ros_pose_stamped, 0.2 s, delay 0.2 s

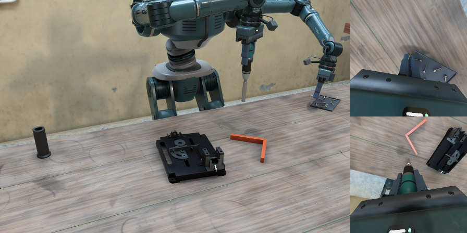R 413 31 298, 0 0 -100, 50 -87 0, 30. L 336 466 60, 7 -27 -96, -66 71 -25, 4. Base. Camera 1364 -634 655, -82 34 -45, 38 92 0
right_pose: {position: {x: 0.4131, y: 0.0308, z: 0.2980}, orientation: {x: 0.966, y: 0.258, z: 0.000, w: 0.000}}
right_gripper: {position: 0.0299}
left_pose: {position: {x: 0.3360, y: 0.4656, z: 0.0600}, orientation: {x: 0.357, y: -0.924, z: 0.139, w: 0.017}}
left_gripper: {position: 0.0037}
base: {forward: 0.0000, left: 0.0000, turn_left: 0.000}

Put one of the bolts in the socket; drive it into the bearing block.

right_pose: {position: {x: 0.4128, y: 0.0353, z: 0.2950}, orientation: {x: 0.966, y: 0.258, z: 0.001, w: -0.001}}
right_gripper: {position: 0.0000}
left_pose: {position: {x: 0.3517, y: 0.3673, z: 0.0745}, orientation: {x: 0.463, y: -0.844, z: 0.264, w: 0.067}}
left_gripper: {position: 0.0002}
base: {forward: 0.0000, left: -0.0002, turn_left: 0.000}
